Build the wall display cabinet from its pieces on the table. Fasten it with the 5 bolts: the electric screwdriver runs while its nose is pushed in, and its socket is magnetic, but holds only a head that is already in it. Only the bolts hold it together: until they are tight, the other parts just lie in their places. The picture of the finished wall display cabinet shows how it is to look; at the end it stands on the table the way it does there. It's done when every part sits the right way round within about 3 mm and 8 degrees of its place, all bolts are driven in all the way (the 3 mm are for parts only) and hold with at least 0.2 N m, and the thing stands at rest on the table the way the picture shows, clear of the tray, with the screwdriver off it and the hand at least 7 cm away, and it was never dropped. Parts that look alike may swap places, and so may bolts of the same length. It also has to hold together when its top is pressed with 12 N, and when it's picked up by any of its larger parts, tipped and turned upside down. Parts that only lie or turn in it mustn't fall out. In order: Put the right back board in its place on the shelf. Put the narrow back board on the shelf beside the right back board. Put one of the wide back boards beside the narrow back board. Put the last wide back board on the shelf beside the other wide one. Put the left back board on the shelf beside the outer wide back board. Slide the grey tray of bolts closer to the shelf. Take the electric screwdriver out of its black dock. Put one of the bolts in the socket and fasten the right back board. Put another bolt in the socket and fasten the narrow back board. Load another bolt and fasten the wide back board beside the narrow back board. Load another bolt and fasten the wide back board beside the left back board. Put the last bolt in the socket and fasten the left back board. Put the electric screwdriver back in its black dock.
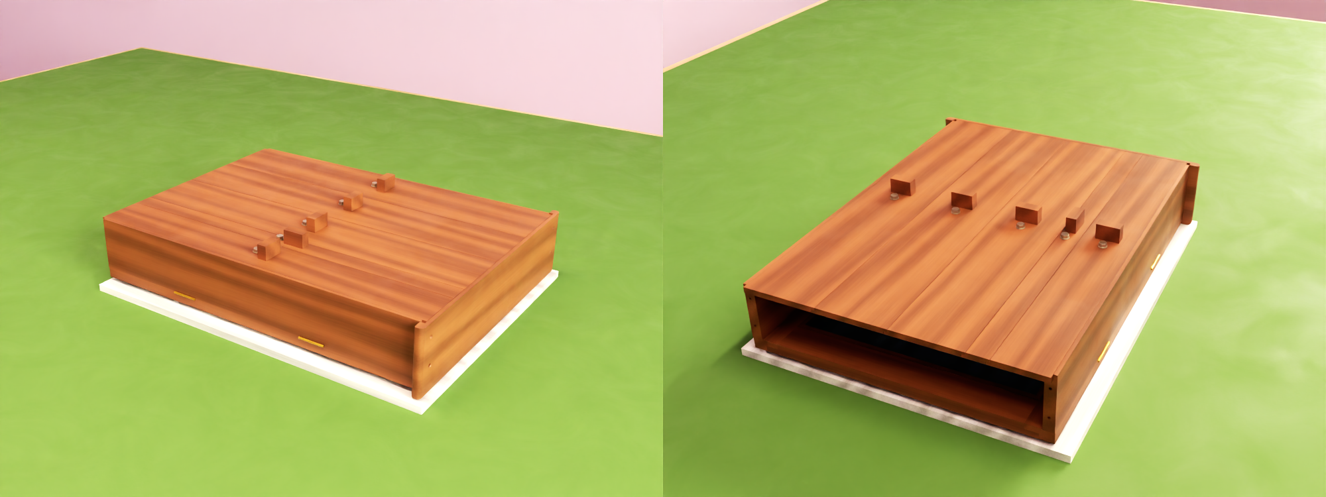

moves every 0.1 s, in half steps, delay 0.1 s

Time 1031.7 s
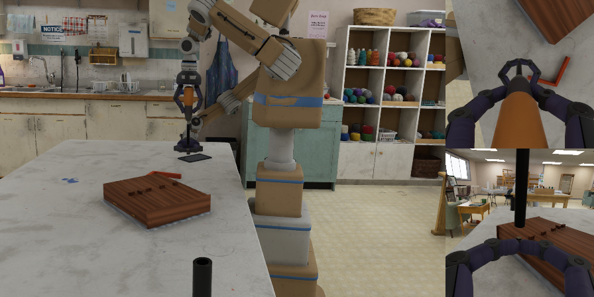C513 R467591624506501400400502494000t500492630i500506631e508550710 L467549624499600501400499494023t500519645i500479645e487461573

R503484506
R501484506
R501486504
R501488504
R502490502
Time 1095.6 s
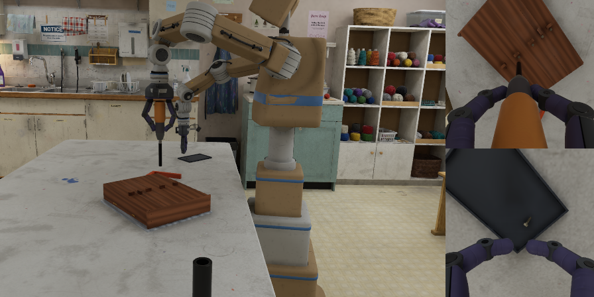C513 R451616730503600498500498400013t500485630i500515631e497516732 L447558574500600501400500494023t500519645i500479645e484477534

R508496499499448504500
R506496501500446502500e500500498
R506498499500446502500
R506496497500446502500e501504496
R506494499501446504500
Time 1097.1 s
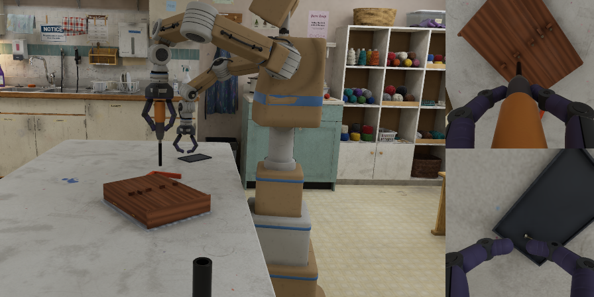C513 R455616727498600501600502492013t500485630i500515631e499513737 L447557574500600501400500494023t500519645i500479645e484477534

R504498499502446502500
R504496499504448501500e500504498
R506496497504448499500
R506498497504446499500e500506498
R506496499502446502500 Li500541475
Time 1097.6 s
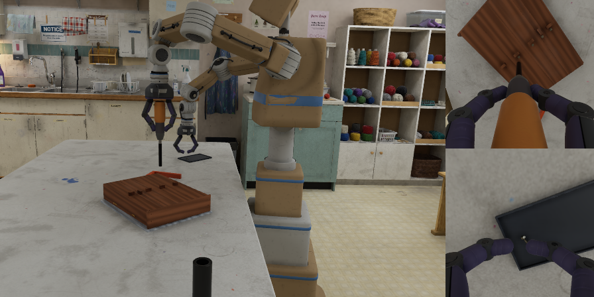C513 R456616727497600503592502539013t500485630i500515631e499513737 L447558574500600501400500494023t500519645i500479645e484477534

R508496499502448502500e502502502
R510494496504454499500
R513496494504460499500
R517498489502472500500
R515496494500482500500
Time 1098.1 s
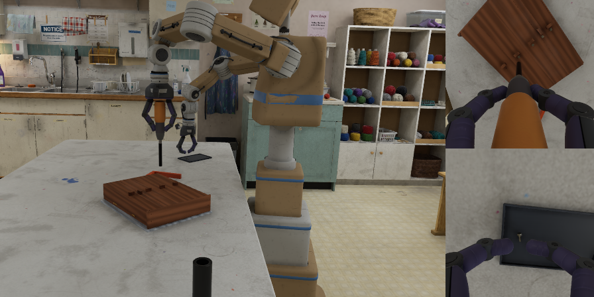C513 R459616726495600504565500576013t500485630i500515631e500511738 L448558574500600501400500494023t500519645i500479645e484476534

R510496496
R504496499500498500500
hold
hold
R504496499
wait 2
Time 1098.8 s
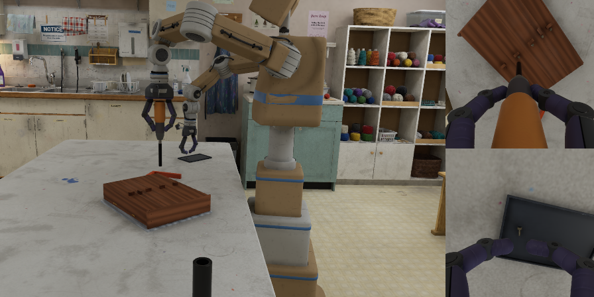C513 R460615725495600504559500581013t500485630i500515631e500510739 L447558574500600501400500494023t500519645i500479645e484476534

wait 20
R502502500500504502500
R502512502500514502500
R502522502500524500500
R504528499500528500500
R504524499500524500500
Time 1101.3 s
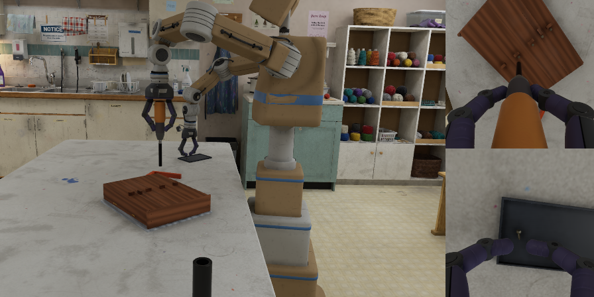C513 R460619725495600504569500573013t500485630i500515631e500513738 L447558574500600501400500494023t500519645i500479645e484476534

hold
R504500499500504502500
hold
hold
hold
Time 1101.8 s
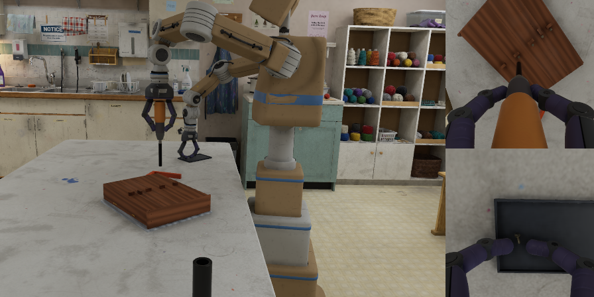C513 R460622725495600505574500567013t500485630i500515631e500516737 L447558574500600501400500494023t500519645i500479645e484476534

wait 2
R502498500
R502500500
R502504502
R504504499
R504504499
R504506499
R504496499
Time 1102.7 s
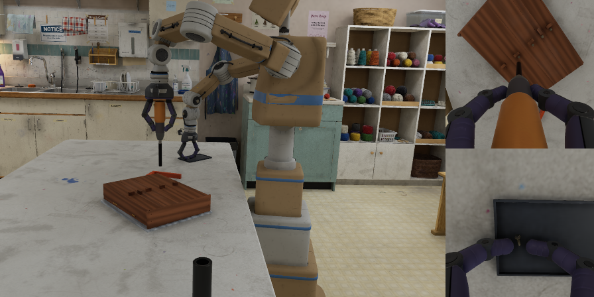C513 R460623725495600505574500567013t500485630i500515631e500517737 L447558574500600501400500494023t500519645i500479645e484476534

Rt500499501
hold
hold
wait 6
R502500500t500505500i500495500
R500504502
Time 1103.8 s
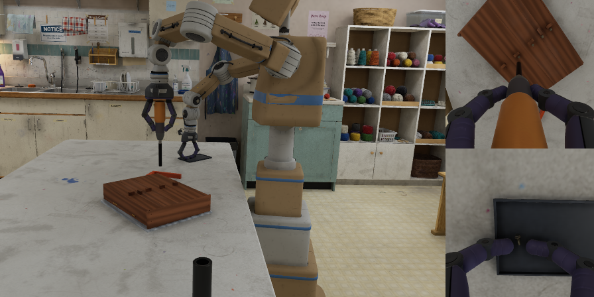C513 R460623725495600505574500567013t500485630i500515631e500517737 L447558574500600501400500494023t500519645i500479645e484476534

R503506504t500505500i500495500
Rt500503501i500495500
Rt500503501i500495500
R502504502t500503501
Rt500503501i500497501
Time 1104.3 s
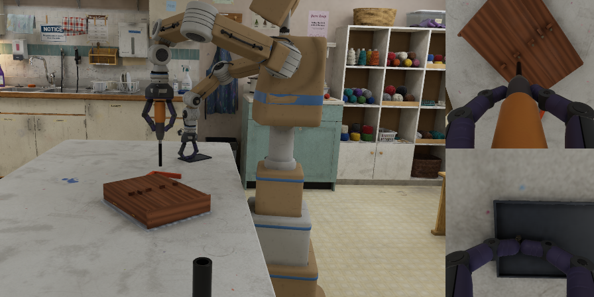C513 R460624725495600505574501567000t500492629i500507630e500518737 L447558574500600501400500494023t500519645i500479645e484476534

Rt500501499i500496498
Ri500495497
Rt500501498
Ri500495498 Lt500474488
Rt500503499i500494498
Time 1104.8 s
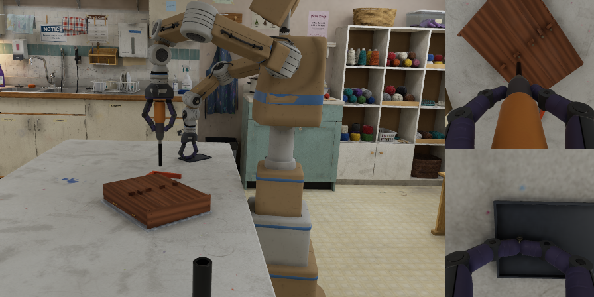C513 R460624725495600505574500567000t500492629i500506629e500518736 L447558574500600501400500494023t500519645i500479645e484476534

Ri500493497
Rt500504498 Lt500473487
Rt500505498i500492496
Rt500505497i500491495
Ri500490495
Rt500506497i500489494
hold
Rt500507496i500488493
Ri500487493
R504500501t500508495i500487492
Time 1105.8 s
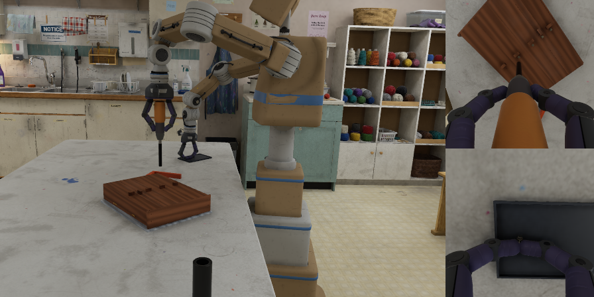C513 R460624725495600505574500567000t500493629i500506629e500518736 L447558574500600501400500494023t500519645i500479645e484476534

R504498499i500486491
R504494499
R504488499t500507496i500488493
R504480499t500506497i500490494
R504472499t500505497i500491494
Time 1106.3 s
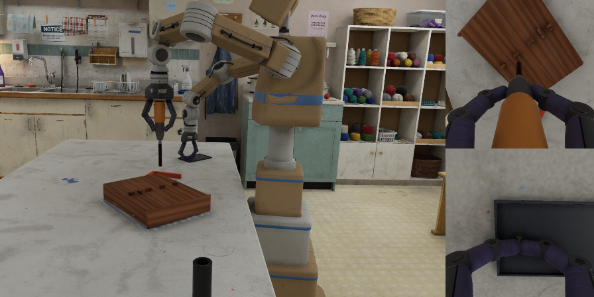C513 R460622725495600505574500567000t500493629i500506630e500517737 L447558574500600501400500494023t500519645i500479645e484476534

R502466500i500492495
R504466499t500504497
R504474499
Rt500504498
Ri500493496
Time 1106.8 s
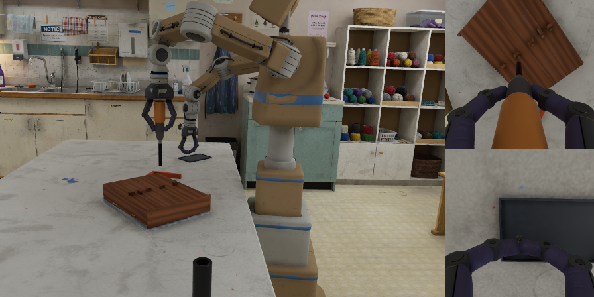C513 R460616725495600505574500567000t500492629i500506630e501512740 L447558574500600501400500494023t500519645i500479645e484476534

hold
hold
hold
hold
hold
hold
Rt500503498
hold
hold
hold
hold
hold
hold
hold
hold
hold
hold
hold
hold
hold
hold
hold
hold
hold
hold
hold
hold
hold
hold
hold
hold
hold
hold
hold
hold
hold
hold
hold
hold
hold
hold
hold
Ri500493495
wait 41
R502496500 L504494499
R504488497500504500500 L507482503
R503478495500508500500 L509468509e506470513
R505468493500518500500 L515454520e511452521
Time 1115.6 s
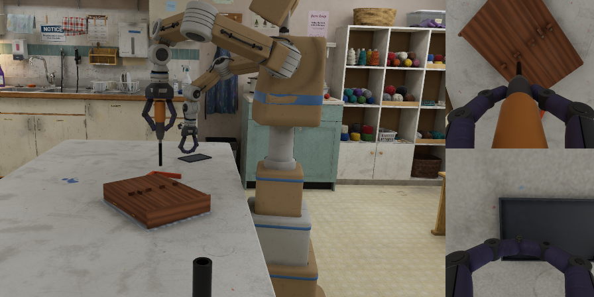C513 R460615725495600505575500566000t500492629i500506630e501512740 L448557574500600501400500494023t500519645i500479645e484476534

R507462491500526500500 L523448531e514446526
R507460491500532500500 L530452540e517448530
R505462491500536498500 L538464547e515454532
R505466491500540498500 L545476556
R502464490500540500500 L550484561502500500500e499480533
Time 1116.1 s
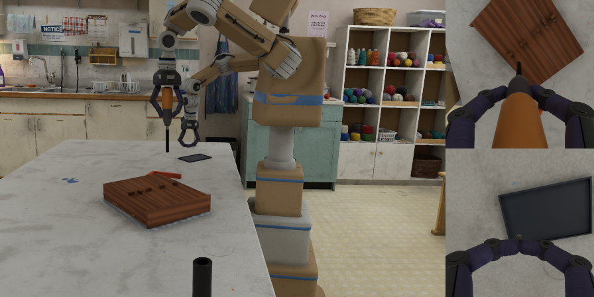C513 R461606722497600506589500547000t500492629i500506630e501507741 L454546583499600501400500494023t500519645i500479645e489463539

R505466491500540500500 L551490565
R505464493500540500500 L549494569
R507466493500540498500 L551498569
R507468491500538498500 L553500569
R508472487500538500500 L551502565
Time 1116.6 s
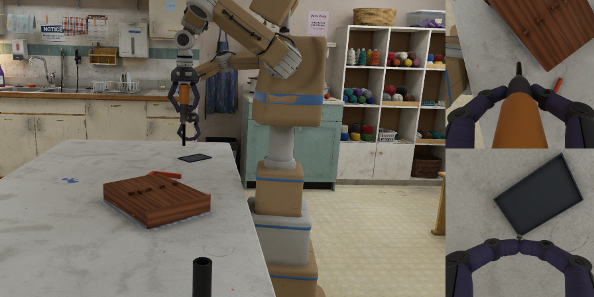C513 R461598720499600507599500511000t500492629i500506630e501504742 L466545600499600501400499494023t500519645i500479645e488459549

R508476485502540500500e492482487 L544502562
R507482481502540500500 L539504555e495500547
R508488474500538498500 L535506543502500500500
R507492469500540500500e488494478 L527512530
R512500470500540500500 L519522517e491516522
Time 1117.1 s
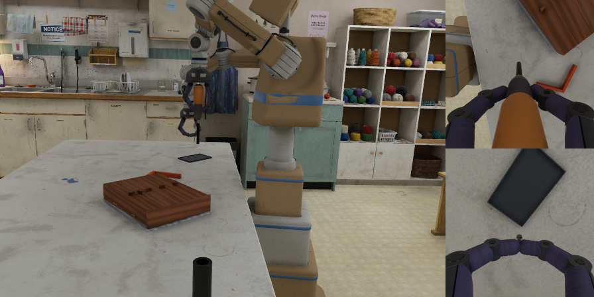C513 R461593717501600507598501479000t500492629i500506630e499500739 L477546615500600501400500494023t500519645i500479645e486459562

R512496470500538500500 L509516509
R511494468500540500500e489498479 L505510505
R515500465500540498500 L504508499
R513494466500540500500
R513494468500538500500e491496483 L504496497
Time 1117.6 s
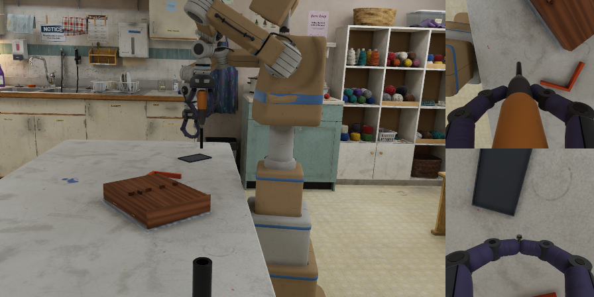C513 R463593708504600506581500442000t500492629i500506630e497500735 L480552619500600502400500494023t500519645i500479645e484462566

R511494468500540500500 Le500502500
R511494468500540500500
R509492468498538500500t500503499
R514498470500540498500e494502485 Li500541476
R514494470500540500500 Le500500500
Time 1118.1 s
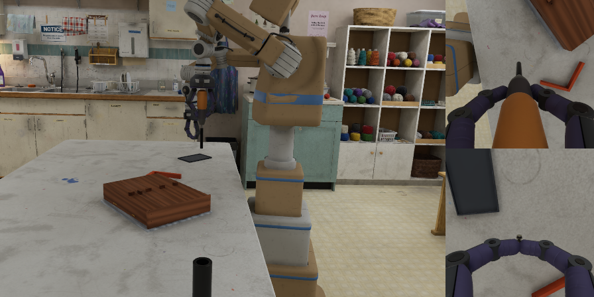C513 R465592700505600504555500417000t500492629i500506630e495499732 L480552619500600502400500494023t500519645i500479645e484462565

R513494468500540500500
R511494464500540500500
R511500464500540500500e493506479
R511496464500538500500
R511496466500538500500
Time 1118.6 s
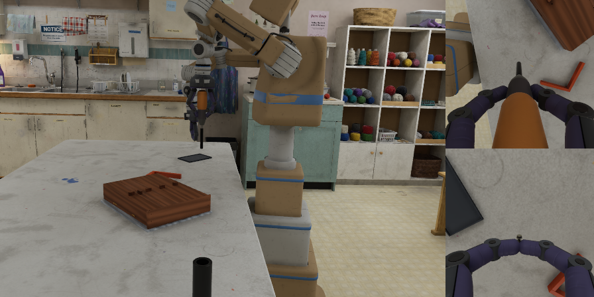C513 R467592692507600502522500402000t500492629i500506630e494499728 L480552619500600502400500494023t500519645i500479645e484462566

R513498468500540500500e496506486
R514496470500540500500
R514496470500540500500e496502486
R513496468498540500500e495494483 Le496494503
R515498467498540500500
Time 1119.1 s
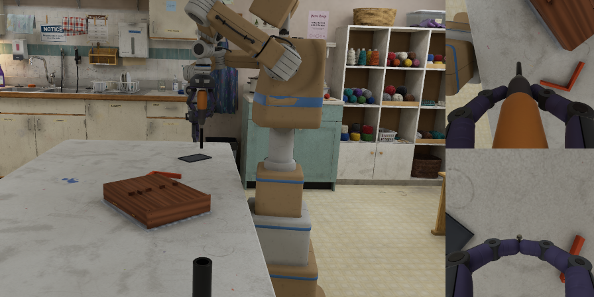C513 R469591684507600500486500401000t500492629i500506630e493500724 L480551619500600502400500494023t500519645i500479645e485463565

R513496468500540500500
R514500470500538498500
R511494468497538496500
R512494470495538495500
R510496470495538491500
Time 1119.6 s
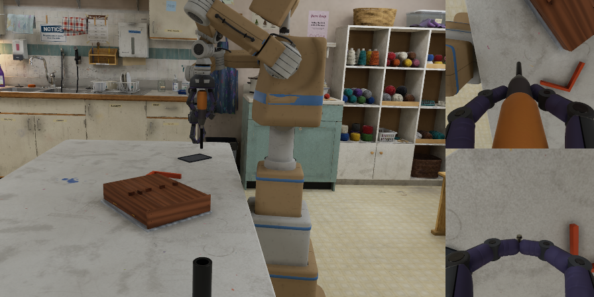C513 R472591677507600496452500412000t500492629i500506630e492501721 L480552619500600502400500494023t500519645i500479645e485462565

R509498468492536489500
R509498468488534488500
R509496468484534486500
R512498472484532486500
R512498474482532487500
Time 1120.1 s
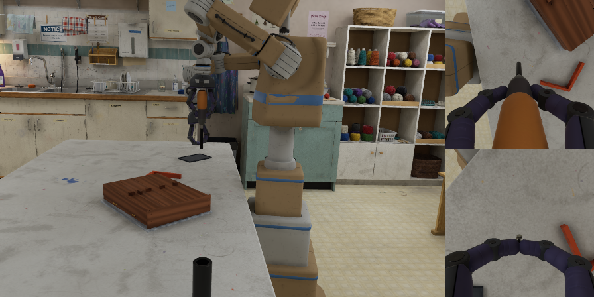C513 R474591670514598486428500431000t500492629i500506630e492506721 L480552619500600502400500494023t500519645i500479645e485462565

R514496472479532485500
R512496472478530487500
R512498470478530489500
R514498470478530489500e519528531
R515498469476532490500
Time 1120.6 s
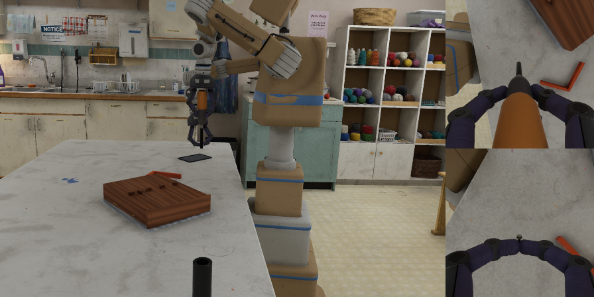C513 R478592661518591462410500457000t500493629i500506630e495514728 L480552619500600502400500494023t500519645i500479645e485462565

R516496471474532492500
R514498472475530494500
R512498472475532496500
R512498470475532496500
R513498468475530498500
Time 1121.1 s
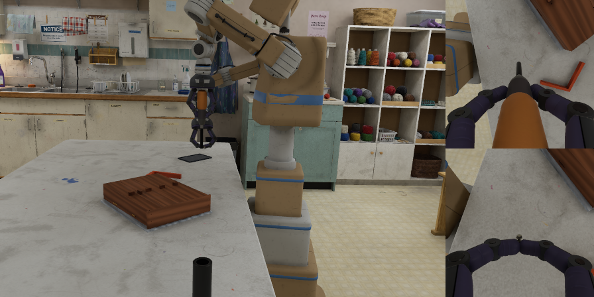C513 R481592654512580441402501481000t500492630i500506630e503524738 L480552619500600502400500494023t500519645i500479645e484462565

R515498465476530500500 L502496498
R513496468474532502500
R513498468474532502500
R514500470474532504500
R514502470475532506500
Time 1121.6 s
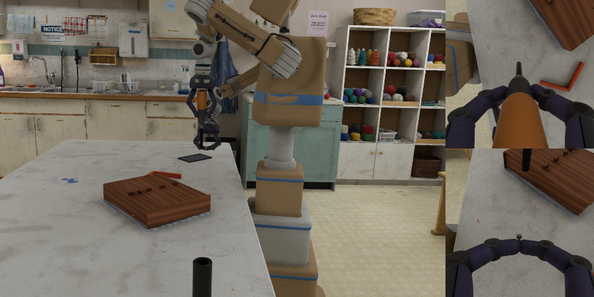C513 R484593646493565425400501510000t500493630i500506630e514537744 L480552619500600502400500494023t500519645i500480645e484462565

R514500470475532508500
R515496467475532508500
R517496467475532510500
R517496467478530512500
R517498467478530514500
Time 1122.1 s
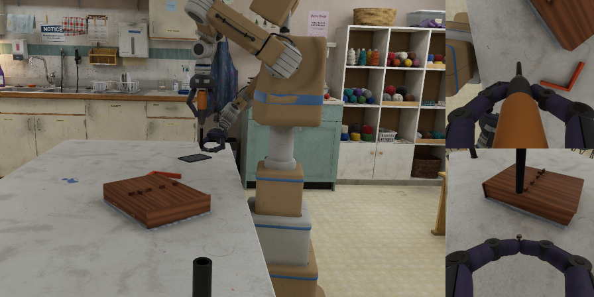C513 R487593637468546417407502537000t500493630i500506630e531552743 L480552619500600502400500494023t500519645i500480645e484462565

R515500467478532514500
R515500467478534516500
R509498466480534517500
R503498467482532517500t500503498
R493500471485532519500t500504497i500494497
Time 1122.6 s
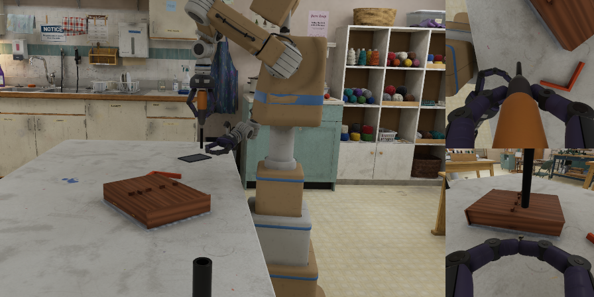C513 R491593628438523425423502564000t500493630i500504629e549566731 L480552619500600502400500494023t500519645i500480645e484462565

R484502474485532519500
R478500473487528518500t500504498
R474498474488524516500
R476498477493516509500
R483500484497508505500i500494497
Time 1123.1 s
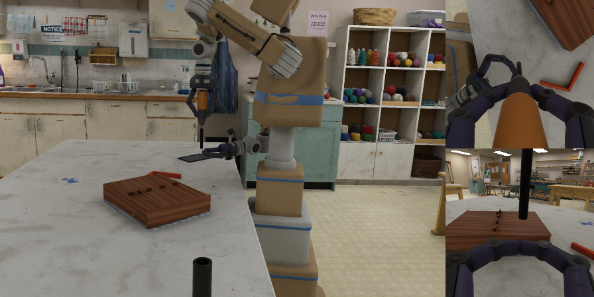C513 R485594621419504441441502581000t500494629i500504629e559573710 L480552619500600502400500494023t500519645i500480645e484462565

R491498491t500504498
R495496495
hold
hold
R502498500
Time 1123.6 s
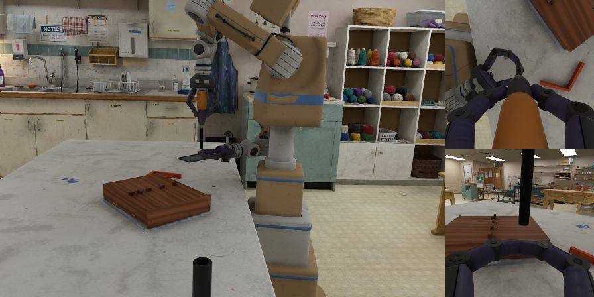C513 R482594618417501444444502583000t500494629i500504629e558573704 L480552619500600502400500494023t500519645i500480645e484462565

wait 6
R500498500500502502500
hold
R500496500
hold
hold
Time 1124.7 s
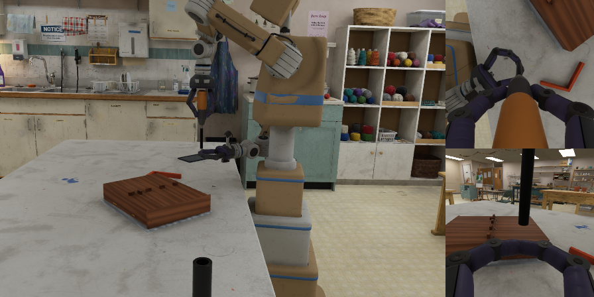C513 R482594618416501445445502584000t500494629i500504629e558573703 L480552619500600502400500494023t500519645i500480645e484462565

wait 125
Li500540477
hold
hold
hold
hold
hold
hold
hold
hold
hold
hold
hold
hold
hold
hold
hold
hold
hold
hold
hold
hold
hold
hold
hold
hold
hold
hold
hold
hold
hold
hold
hold
hold
hold
hold
hold
hold
hold
hold
hold
hold
hold
hold
hold
hold
hold
hold
hold
hold
hold
hold
hold
hold
hold
hold
hold
hold
hold
hold
hold
hold
hold
hold
hold
hold
hold
hold
hold
hold
hold
hold
hold
hold
hold
hold
hold
hold
hold
hold
hold
Lt500472486
hold
hold
hold
hold
hold
hold
hold
hold
hold
hold
hold
hold
hold
hold
hold
hold
hold
hold
hold
hold
hold
hold
hold
hold
hold
hold
hold
hold
hold
hold
hold
hold
hold
hold
hold
hold
hold
hold
hold
hold
R507498503 L502494502
R516498510e500500514 L502492502
R527498516502496498500 L502488502
R534496523503492495500 L502486502
R534496523507484491500 L500486500
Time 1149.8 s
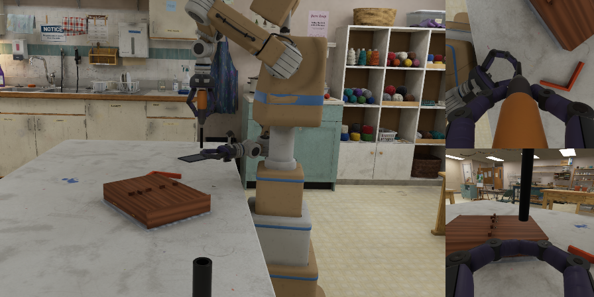C513 R485594620417502444444501583000t500494629i500504629e559573707 L480551619500600502400500494023t500519645i500479645e485461565

R526498524514474486500 L500488498
R516496522517466481500 L495490493
R507494519521460479500 L488492486
R503494518525456478500 L478496475
R501494518527456480500 L470500462
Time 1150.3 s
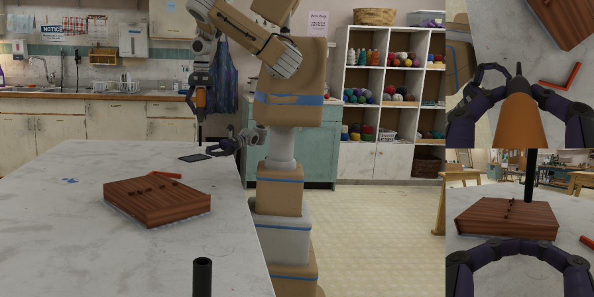C513 R490594626431518430429501570000t500494629i500504629e552568727 L478549618500600502400500494023t500519645i500479645e485461564

R499494518530456483500t500503498e391430557 L464504451
R497496519532454485500t500500499i500499499 L457506446
R495498519534454485500t500497501i500504501 L455506442
R493498517534456487500t500496501i500506501 L457504442
R493496517535454491500i500505501 L454500438
